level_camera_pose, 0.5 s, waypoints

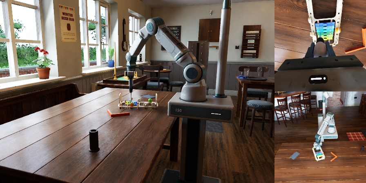R -49 271 1620, -2 100 9, -4 9 -100, 34. Base. Camera 444, 0 19 98, 100 0 0
R488568655498600509496509400034 B500500500

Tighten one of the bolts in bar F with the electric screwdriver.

R488569655498600509496509400000
